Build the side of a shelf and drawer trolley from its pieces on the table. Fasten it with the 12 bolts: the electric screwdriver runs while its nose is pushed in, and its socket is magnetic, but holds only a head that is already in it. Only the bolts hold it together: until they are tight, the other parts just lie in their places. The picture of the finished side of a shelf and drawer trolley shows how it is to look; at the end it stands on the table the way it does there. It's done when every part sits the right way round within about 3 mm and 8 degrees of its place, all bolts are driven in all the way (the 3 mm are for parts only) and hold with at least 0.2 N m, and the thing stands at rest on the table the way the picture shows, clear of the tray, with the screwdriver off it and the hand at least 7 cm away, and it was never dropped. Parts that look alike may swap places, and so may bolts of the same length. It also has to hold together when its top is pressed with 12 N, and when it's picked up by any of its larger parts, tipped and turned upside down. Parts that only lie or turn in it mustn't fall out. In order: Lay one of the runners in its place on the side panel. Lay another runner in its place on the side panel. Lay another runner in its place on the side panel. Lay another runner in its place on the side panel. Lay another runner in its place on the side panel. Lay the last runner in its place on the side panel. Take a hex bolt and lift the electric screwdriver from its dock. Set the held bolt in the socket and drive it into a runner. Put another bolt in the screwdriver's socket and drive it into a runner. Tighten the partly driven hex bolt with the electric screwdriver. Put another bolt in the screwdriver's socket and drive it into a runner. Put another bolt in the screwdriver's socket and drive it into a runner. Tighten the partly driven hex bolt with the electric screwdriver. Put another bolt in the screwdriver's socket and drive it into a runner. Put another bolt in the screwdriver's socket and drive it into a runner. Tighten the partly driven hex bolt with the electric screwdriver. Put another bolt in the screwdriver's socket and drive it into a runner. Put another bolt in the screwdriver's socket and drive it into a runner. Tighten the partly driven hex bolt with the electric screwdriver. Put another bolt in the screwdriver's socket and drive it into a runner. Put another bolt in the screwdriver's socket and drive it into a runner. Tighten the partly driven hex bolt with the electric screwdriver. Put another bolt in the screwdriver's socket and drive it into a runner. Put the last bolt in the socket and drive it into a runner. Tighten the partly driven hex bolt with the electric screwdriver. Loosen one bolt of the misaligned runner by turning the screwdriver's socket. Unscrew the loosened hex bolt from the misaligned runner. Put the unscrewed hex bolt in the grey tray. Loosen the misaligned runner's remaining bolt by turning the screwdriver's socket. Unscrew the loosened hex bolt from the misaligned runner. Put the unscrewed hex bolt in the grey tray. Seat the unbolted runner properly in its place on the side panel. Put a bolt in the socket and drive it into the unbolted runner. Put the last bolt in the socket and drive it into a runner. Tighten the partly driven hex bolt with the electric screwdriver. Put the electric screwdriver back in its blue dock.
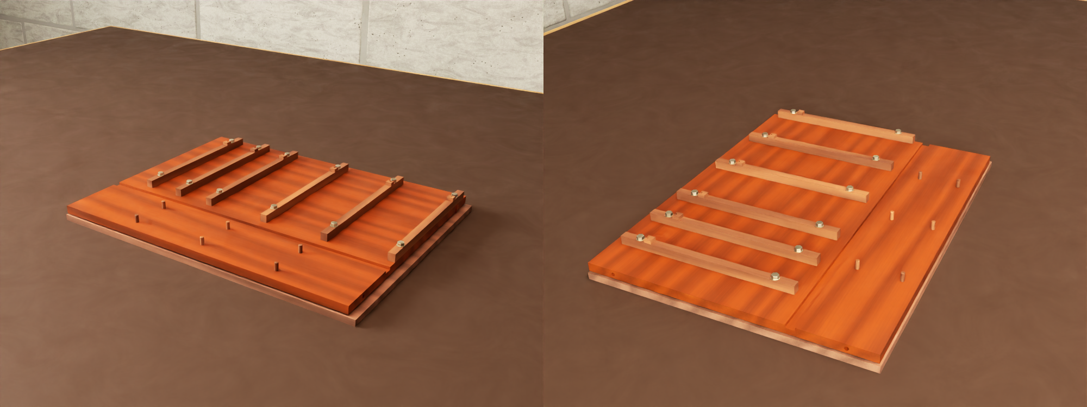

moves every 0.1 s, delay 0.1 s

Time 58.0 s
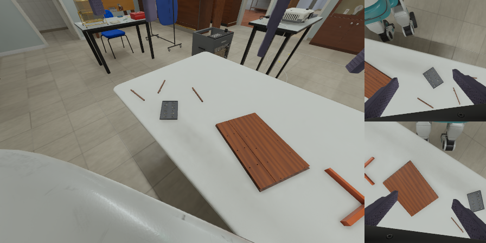C550 R554530305500600501409499541128e596496260 L469515332500600499410500543128e413479284 E520550

R501500499 L501500500 B501500432
R497500502500499500500 L496500500 B501500439
R493500504500498500500 L491500499500498500500e495496491 B501500448
R489500506500497500500 L487500497500497500500e493492484 B501500458
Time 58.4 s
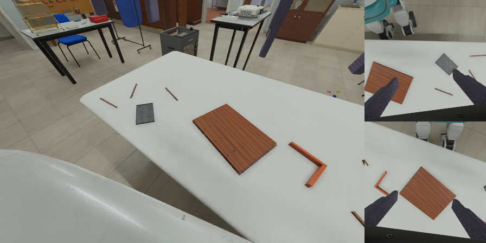C550 R554530305499600501409499541128e597495258 L469515332499600499410500543128e414480287 E520550

R487499508500496500500 L483500496500496499500e490493482 B500500470
R484499510500495499500 L480500496500495499500 B500500484
R481500510500495499500 L477500494500495500500e485498486
R482501510500495500500 L479500494500495500500
